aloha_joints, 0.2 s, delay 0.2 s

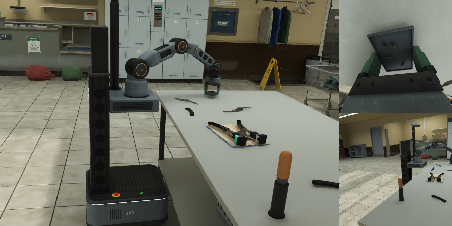R joints -19 60 60 0 60 -33, 625 197 37, 0 0 -100, 79 -62 0, 78. Torso joints 430. Base. Camera -239 -1968 567, 24 93 -29, 97 -24 5
[-0.333, 1.040, 1.052, 0.008, 1.049, -0.570, 0.83, 0.430, 0.000, 0.000, 0.000]

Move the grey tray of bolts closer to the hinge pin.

[-0.259, 0.870, 1.356, 0.005, 0.918, -0.693, 0.72, 0.430, 0.000, 0.000, 0.000]
